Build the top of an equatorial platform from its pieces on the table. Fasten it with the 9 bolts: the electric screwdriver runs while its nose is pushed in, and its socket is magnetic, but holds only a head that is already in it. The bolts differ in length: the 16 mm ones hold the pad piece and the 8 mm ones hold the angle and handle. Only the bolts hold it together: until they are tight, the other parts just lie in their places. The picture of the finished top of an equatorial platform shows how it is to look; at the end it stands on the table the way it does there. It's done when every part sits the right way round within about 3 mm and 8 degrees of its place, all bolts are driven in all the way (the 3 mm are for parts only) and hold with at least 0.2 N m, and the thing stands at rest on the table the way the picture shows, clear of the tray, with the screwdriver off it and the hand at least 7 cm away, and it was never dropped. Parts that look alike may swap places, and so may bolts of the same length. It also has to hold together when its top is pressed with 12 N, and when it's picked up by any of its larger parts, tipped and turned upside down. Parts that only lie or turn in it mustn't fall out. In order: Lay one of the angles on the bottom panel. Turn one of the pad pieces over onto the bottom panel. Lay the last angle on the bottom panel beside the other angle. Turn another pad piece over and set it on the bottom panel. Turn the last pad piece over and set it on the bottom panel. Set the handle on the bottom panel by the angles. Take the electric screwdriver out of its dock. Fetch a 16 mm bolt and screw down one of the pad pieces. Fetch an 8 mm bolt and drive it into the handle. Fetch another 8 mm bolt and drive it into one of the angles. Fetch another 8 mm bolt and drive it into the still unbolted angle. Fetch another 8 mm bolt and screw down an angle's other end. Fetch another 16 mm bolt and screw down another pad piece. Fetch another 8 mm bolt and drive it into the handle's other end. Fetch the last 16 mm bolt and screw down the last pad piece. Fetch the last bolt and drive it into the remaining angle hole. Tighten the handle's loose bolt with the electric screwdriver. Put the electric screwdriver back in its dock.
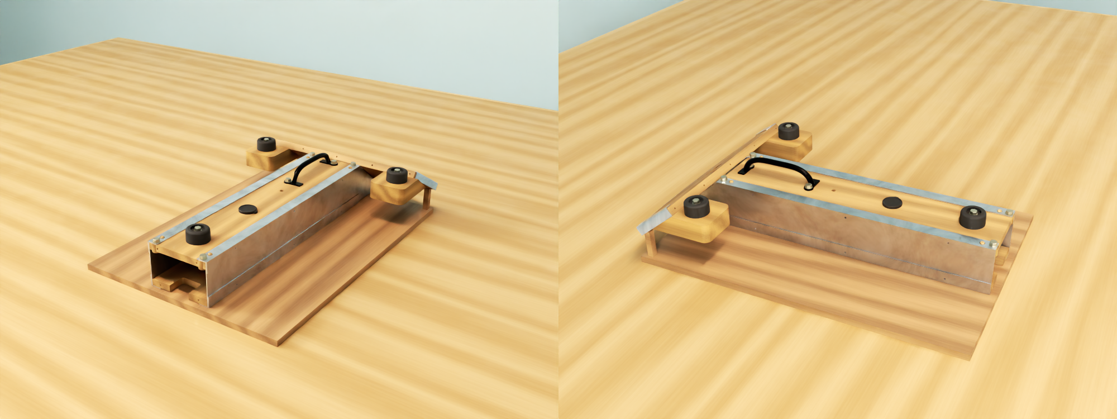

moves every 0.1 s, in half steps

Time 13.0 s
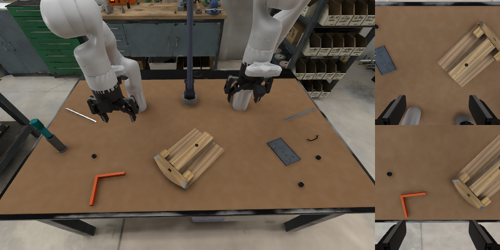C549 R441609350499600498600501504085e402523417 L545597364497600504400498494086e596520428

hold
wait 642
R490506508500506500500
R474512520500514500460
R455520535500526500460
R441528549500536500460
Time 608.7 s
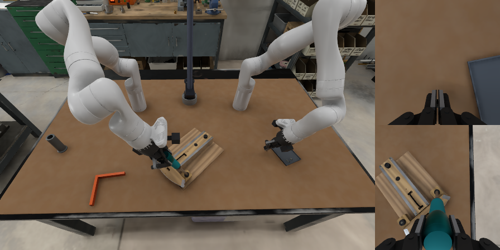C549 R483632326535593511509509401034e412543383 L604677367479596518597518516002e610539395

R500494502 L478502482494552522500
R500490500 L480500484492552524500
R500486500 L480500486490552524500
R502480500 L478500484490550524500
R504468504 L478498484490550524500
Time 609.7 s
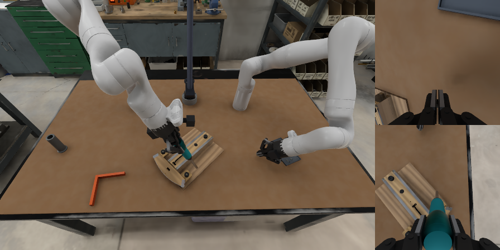C549 R496624335536593502506500400034e417534393 L591678355461587529552548429002e626553386

R571500551486506496500 L480500484486548528500
R573500551486504496500 L478500484484548528500
R573498551486504496500 L478498484484546530500
R573500551486506496500 L480500484484544530500
R573500551486506496500 L480498484482544530500
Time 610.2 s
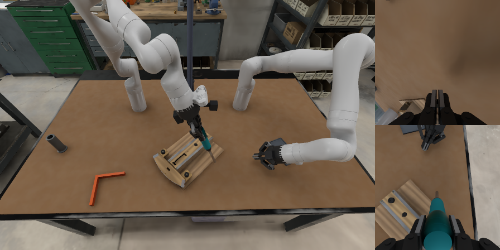C549 R515624348538592489501488401034e425527405 L584678349452580536504543410002e633564382

R573502551486506498500 L478498484482546530500
R575502549486506498500 L480500484483544532500
R575502549484504496500 L478500484481544532500
R573504549484504496500 L480500484479542532500
R575504549484506496500 L476498484481540532500
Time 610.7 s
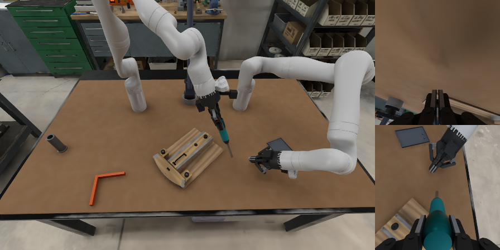C549 R535626361539589475496475403034e437524415 L576677345446572543456520412002e639576377

R573504549486506498500 L482500486482536528500
R567504543486504498500 L484500488484530524500
R554510529490504498500 L488500492490520518500
R538516513494502498500 L494500496494512512500
R522518500496502498500 L496498498496506506500
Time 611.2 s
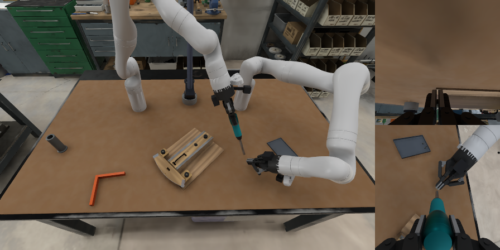C549 R549630369539586467492467406034e451524422 L572676343444567547437502422002e641585374

R512516496 L498498498498504502500
R506512494
R504506494 L498500500
hold
hold
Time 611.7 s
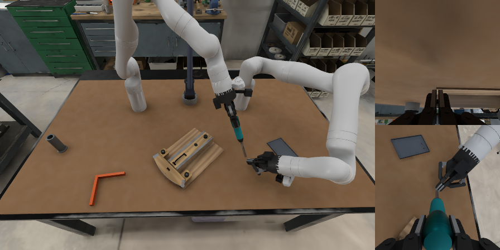C549 R551632368539586466492467406034e454526421 L572676343444567548436501423002e640585374

hold
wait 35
L500500500496500498500
R500500500 L500502500492500494500
R502504498 L502500498490500490500
R506512496 L502500500492500490500
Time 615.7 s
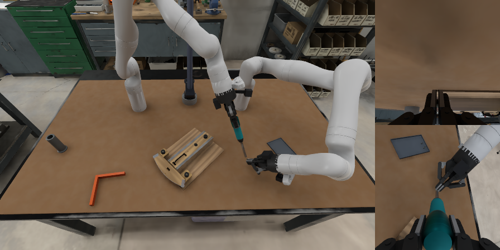C549 R551632368539586466492467406034e454526421 L572676343447572545436500423002e640581375

R508514494 L500500500494500492500
R508510494 L500500500496500496500
R506506496 L500500498498500498500
R504508498 L502498500
R502506500506514494500 L500498500
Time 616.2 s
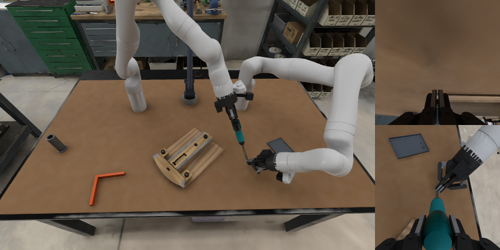C549 R553635367539585466492466406034e457527419 L572676343449575542436500423002e639578376

R500504500516540484500e523498534
R498504500524556478500e533496553 L498498500500500500500
R500500500528560478500e537500555
R500500498528560478500e537502553 L500496500498500498500
R502502500524560478500e537504553 L502496500496500496500
